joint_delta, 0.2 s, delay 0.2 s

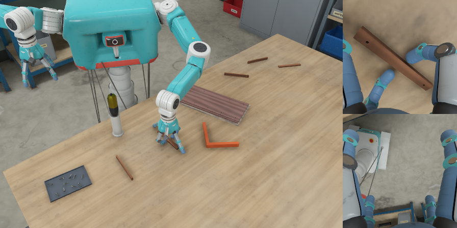R joints 115 82 -87 115 -62 92 -1, 393 -292 267, 0 0 -100, -55 -83 0, 126, tips 0 -73 123, 72 0 123, 0 72 123, -72 0 123. L joints 77 31 -68 60 -101 84 -19, 586 166 -1, 1 0 -100, 47 -88 0, 26, tips 0 20 111, 93 0 111, 0 -20 111, -96 0 108. Torso joints 340. Base. Camera 1390 16 903, -72 15 -68, 20 98 0

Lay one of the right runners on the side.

R499500500500499499500500t500500500i500500500m500500500r500500500 L500496499493499498498490t500495500i503500497m500505500r500500500 B500500500
